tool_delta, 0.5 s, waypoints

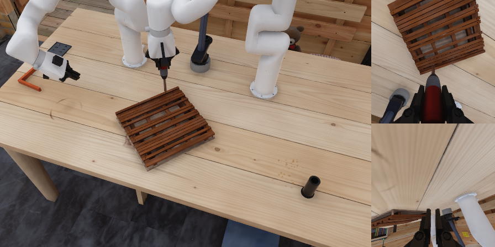R -509 1021 1093, 67 72 15, 0 -20 98, 8. L -97 878 1006, 1 100 1, -99 1 -16, 32. Camera 1122, -1 78 62, 100 1 0

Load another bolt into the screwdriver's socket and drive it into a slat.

R575570457507534520501 L524422513500501499468
